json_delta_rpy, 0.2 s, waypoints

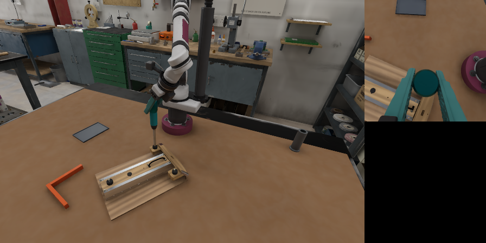R 253 -2 243, -14 -53 -84, -97 25 0, 34. Camera 785 337 599, -78 -30 -55, -39 92 4

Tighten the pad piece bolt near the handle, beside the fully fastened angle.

{"arm": {"position": {"x": 0.0, "y": 0.0, "z": -3.0}, "rotation": {"roll": 0.1, "pitch": -0.1, "yaw": 0.0}, "grip": 0.31}}
